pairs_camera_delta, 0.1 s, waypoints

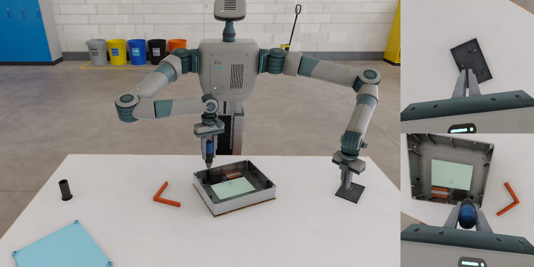R 40 103 1385, 1 89 46, -92 18 -34, 37. L 675 240 1394, 17 81 56, 59 37 -72, 8. Base. Camera 896, -1 -89 -46

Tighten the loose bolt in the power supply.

R: position x=+0 y=+3 z=+2 rotation rx=+0.0 ry=-0.2 rz=-0.1 grip=-37 | L: position x=+0 y=+0 z=+0 rotation rx=+0.0 ry=+0.1 rz=+0.8 grip=+1 | base forward=+0 left=+0 turn_left=+0.0
